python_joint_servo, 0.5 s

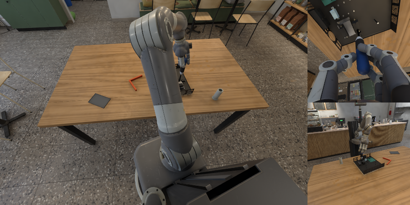R joints -9 36 -48 89 -10 69 -21, 569 -329 225, -8 -32 -94, 84 -54 11, 25, tips 0 -17 175, 30 5 173, 0 32 180, -30 8 174. Torso joints 685. Base. Head -22 57. Camera 5 130 781, 51 -20 -84, -37 -93 0
arm.servo_j([-0.161, 0.636, -0.841, 1.561, -0.172, 1.207, -0.367])
arm.gripper.move(0.025)
arm.move_thumb(0.000, -0.017, 0.175)
arm.move_index(0.030, 0.005, 0.173)
arm.move_middle(0.000, 0.032, 0.180)
arm.move_ring(-0.030, 0.008, 0.174)
torso.move(0.685)
base.move(0.000, 0.000, 0.000)
head.move(-0.383, 0.993)

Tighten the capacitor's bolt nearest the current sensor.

arm.servo_j([-0.169, 0.641, -0.836, 1.576, -0.162, 1.182, -0.350])
arm.gripper.move(0.010)
arm.move_thumb(0.000, 0.002, 0.166)
arm.move_middle(0.000, -0.002, 0.168)
arm.move_ring(-0.030, 0.009, 0.175)
head.move(-0.382, 0.994)
